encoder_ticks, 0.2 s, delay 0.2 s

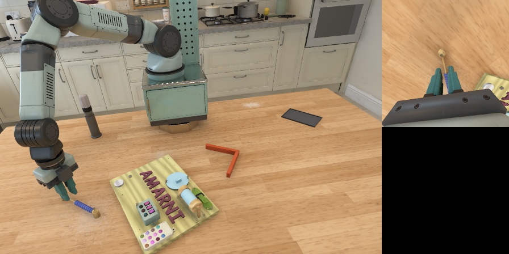R joints 58 64 27 90 -43 37 -62, 407 -369 47, 0 0 -100, -81 59 0, 17. Camera 945 -31 575, -84 8 -54, 13 99 -7
2708,2774,2360,3071,1559,2474,1340,17

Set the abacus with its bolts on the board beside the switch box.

2697,2803,2344,3058,1550,2452,1348,17
